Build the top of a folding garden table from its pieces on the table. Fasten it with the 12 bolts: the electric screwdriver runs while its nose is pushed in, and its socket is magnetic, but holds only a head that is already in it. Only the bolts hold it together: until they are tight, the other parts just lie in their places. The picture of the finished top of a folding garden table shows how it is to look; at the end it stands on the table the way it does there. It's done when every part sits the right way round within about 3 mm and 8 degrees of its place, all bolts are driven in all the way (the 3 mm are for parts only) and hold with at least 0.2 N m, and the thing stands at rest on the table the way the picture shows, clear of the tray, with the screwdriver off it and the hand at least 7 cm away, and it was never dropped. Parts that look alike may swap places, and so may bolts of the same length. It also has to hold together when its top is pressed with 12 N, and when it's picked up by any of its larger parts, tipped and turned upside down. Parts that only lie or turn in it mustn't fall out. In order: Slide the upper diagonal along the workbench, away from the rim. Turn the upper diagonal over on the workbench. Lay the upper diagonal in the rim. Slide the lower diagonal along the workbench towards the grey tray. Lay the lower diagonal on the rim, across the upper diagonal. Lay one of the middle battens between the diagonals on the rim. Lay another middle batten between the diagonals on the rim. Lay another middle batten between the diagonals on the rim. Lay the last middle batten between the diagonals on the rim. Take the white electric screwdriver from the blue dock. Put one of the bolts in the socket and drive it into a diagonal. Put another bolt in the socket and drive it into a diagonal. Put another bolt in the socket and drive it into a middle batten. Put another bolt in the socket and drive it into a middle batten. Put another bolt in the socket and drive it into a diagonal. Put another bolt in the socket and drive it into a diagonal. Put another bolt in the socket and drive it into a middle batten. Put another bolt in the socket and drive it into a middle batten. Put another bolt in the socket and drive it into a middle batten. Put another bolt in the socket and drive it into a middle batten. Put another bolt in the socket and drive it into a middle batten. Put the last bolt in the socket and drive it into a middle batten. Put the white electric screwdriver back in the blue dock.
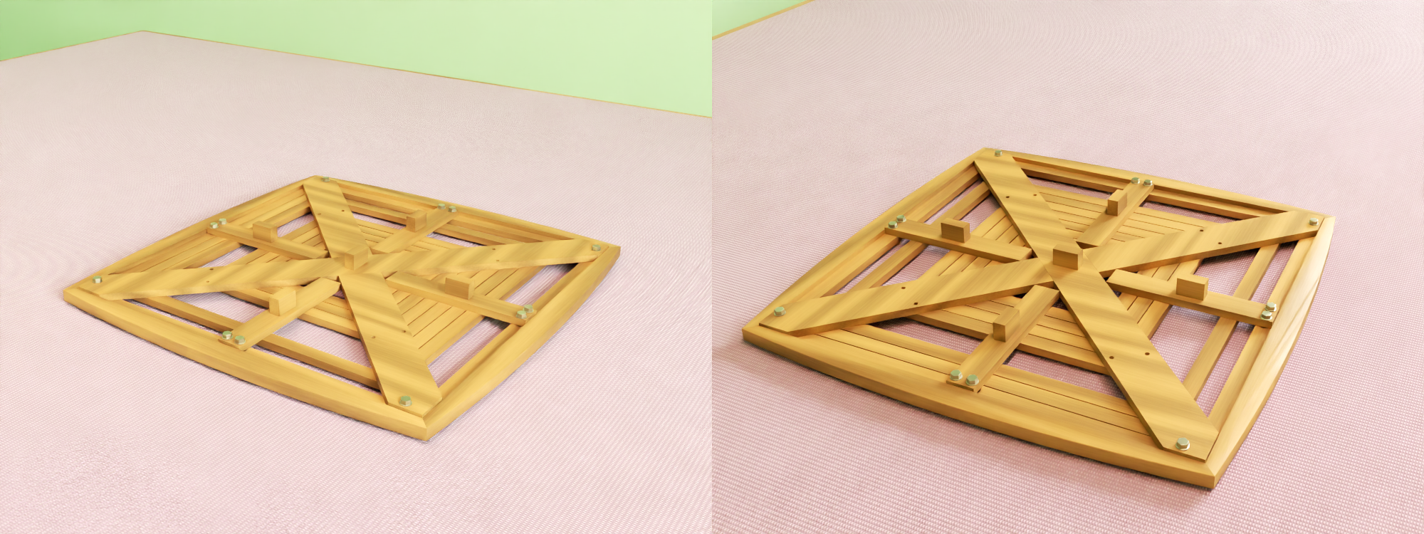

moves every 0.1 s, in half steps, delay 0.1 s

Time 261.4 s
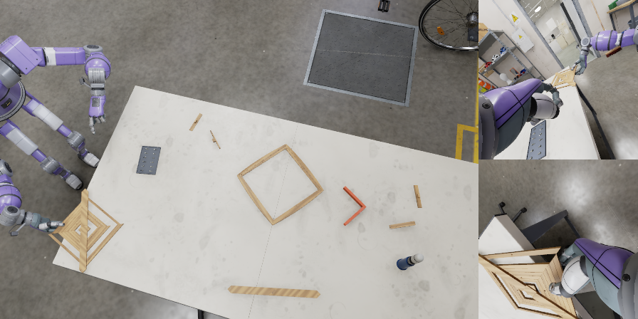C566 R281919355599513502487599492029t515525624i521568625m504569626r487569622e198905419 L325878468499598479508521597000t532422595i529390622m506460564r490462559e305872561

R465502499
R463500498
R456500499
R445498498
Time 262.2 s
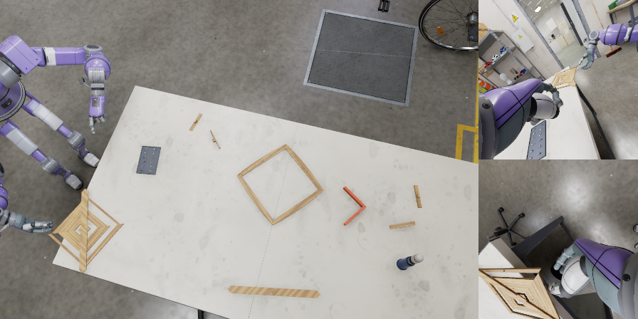C566 R261919355599513502487599492029t515525624i521568625m504569626r487569622e185908422 L325878468499598479508521597000t532422595i529390622m506460564r490462559e305872561

R491500500
hold
hold
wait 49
R500494500
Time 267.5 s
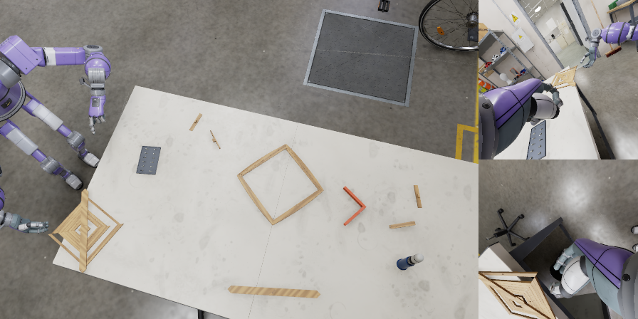C566 R259919355599513502487599492029t515525624i521568625m504569626r487569622e184908422 L325878468499598479508521597000t532422595i529390622m506460564r490462559e305872561

R500480500
R500466500500498500500
R500456500496494500500
R500454500489488499500
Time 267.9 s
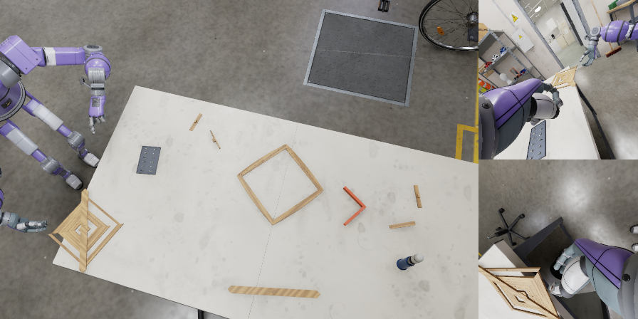C566 R259913355599513504487599490029t515525624i521568625m504569626r487569622e184907420 L325878468499598479508521597000t532422595i529390622m506460564r490462559e305872561

R501456498483480499500
R502456496479474499500
R502454496476472500500
R502452496476470500500
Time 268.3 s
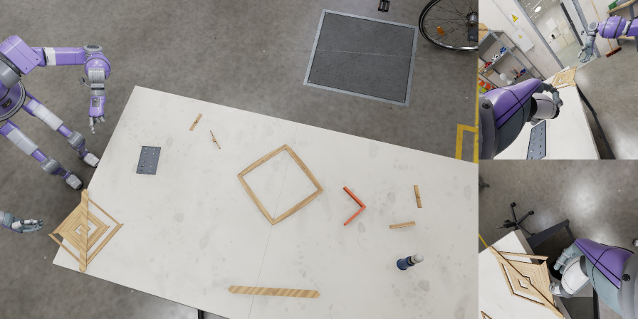C566 R259904355597514518491596475029t515525624i521568625m504569626r487569622e183904414 L325878468499598479508521597000t532422595i529390622m506460564r490462559e305872561

R502452496474470499500
R501456494474470499500
R504460495474470499500
R508466497476470500500
